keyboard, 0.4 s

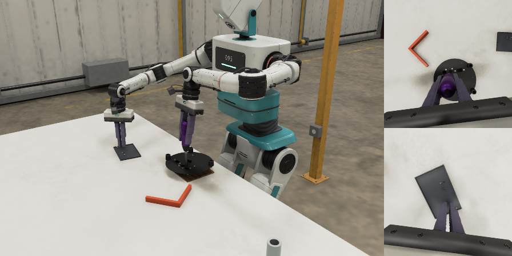R -342 723 1593, 0 100 0, -99 0 15, 8. L -37 595 1341, -14 99 -10, -57 1 82, 33. Base. Camera 751, -1 38 93, 100 2 0

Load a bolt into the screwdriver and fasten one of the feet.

L> d1 r20 x10
